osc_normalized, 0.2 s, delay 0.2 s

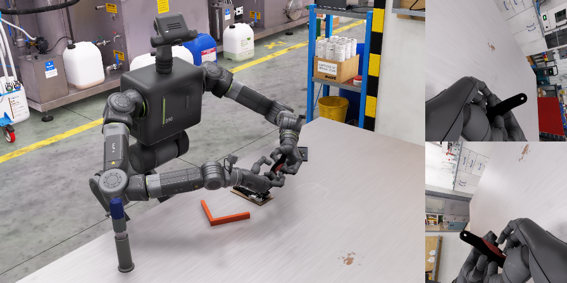R 587 -5 147, 0 99 11, 84 6 -54, 21, tips 17 22 107, 16 73 108, 7 44 74, -10 40 66, -21 39 59. L 595 -11 156, 0 -100 0, -84 0 55, 10, tips 19 -29 107, 18 -63 108, 6 -45 63, -10 -43 56, -22 -42 51. Base. Camera 1511 -1185 973, -65 63 -44, 71 70 -5

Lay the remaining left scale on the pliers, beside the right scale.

[-0.007, 0.012, 0.001, 0.000, 0.000, 0.000, 0.57, 0.000, 0.000, 0.000, 0.000, 0.000, 0.000, 0.000, 0.000, 0.000, 0.000, 0.000, 0.000, 0.000, 0.000, 0.000, 0.000, 0.000, 0.000, 0.000, 0.000, 0.000, 1.00, 0.000, 0.000, 0.000, 0.000, 0.000, 0.000, 0.000, 0.000, 0.000, 0.000, 0.000, 0.000, 0.000, 0.000, 0.000, 0.000, 0.000, 0.000]
